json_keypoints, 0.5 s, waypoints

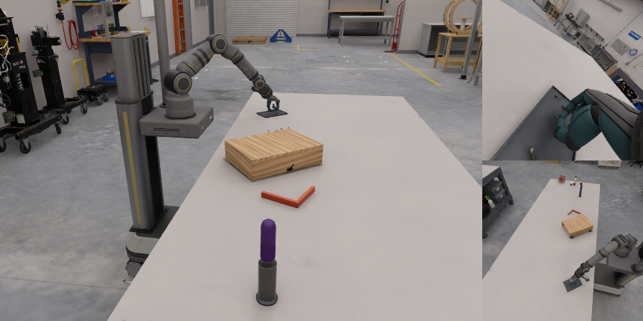R 462 391 11, -5 7 -100, 82 58 0, 0, tips 15 34 90, 16 45 91, 5 37 54. Base. Camera 664 -1666 607, -17 90 -40, 98 18 -1
{"arm": {"points": [468.7, 382.3, 130.8, 454.3, 385.3, 11.3, 470.6, 396.8, 11.2], "thumb": [14.7, 34.2, 89.9], "index": [15.7, 45.0, 91.2], "middle": [5.3, 37.4, 53.9]}, "base": [0.0, 0.0, 0.000]}

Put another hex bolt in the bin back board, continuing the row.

{"arm": {"points": [468.6, 383.4, 140.1, 454.1, 386.2, 20.6, 470.4, 397.8, 20.5], "thumb": [14.8, 37.2, 88.6], "index": [16.7, 42.0, 89.2]}, "base": [0.0, 0.2, 0.000]}
